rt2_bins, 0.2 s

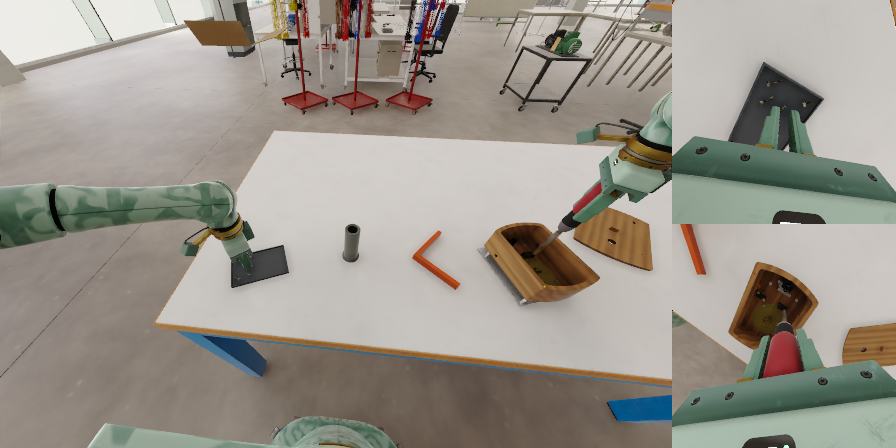R 562 -477 969, 1 1 -100, 86 -50 0, 35. L 480 281 794, 0 0 -100, 77 64 0, 14. Base. Head 6 48. Camera 175 8 1298, 67 6 -74, 10 -100 0

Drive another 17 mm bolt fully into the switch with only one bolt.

0 128 128 128 128 128 128 199 128 128 128 128 128 184 223 128 128 128 128 128
